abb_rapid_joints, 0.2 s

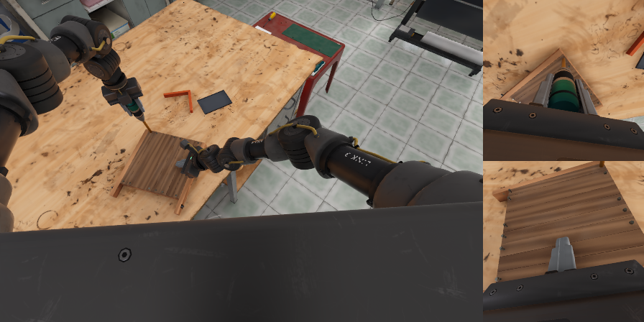R joints 53 -10 -120 53 0 -7 -106, 474 218 47, 25 74 -63, 95 -32 0, 0. L joints 79 22 -102 35 -73 7 -55, 646 359 177, -1 0 -100, 35 -94 0, 35. Torso joints 879. Base. Camera 109 -5 794, 44 -3 -90, -6 -100 0
T_ROB_R: MoveAbsJ [53.2,-9.9,-119.8,53.5,0.2,-7.3,-105.8], vmax, fine, tool0;
T_ROB_R: g_MoveTo 0.0;
T_ROB_L: MoveAbsJ [78.7,21.5,-101.9,34.6,-72.6,7.3,-54.8], vmax, fine, tool0;
T_ROB_L: g_MoveTo 35.2;
Set_torso [879.5];
Set_base [0.0,0.0,0.0];

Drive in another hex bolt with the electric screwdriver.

T_ROB_R: MoveAbsJ [52.8,-10.5,-120.0,52.1,-0.7,-6.9,-105.6], vmax, fine, tool0;
T_ROB_L: MoveAbsJ [79.6,24.0,-100.1,39.8,-74.1,5.2,-52.7], vmax, fine, tool0;
T_ROB_L: g_MoveTo 19.9;
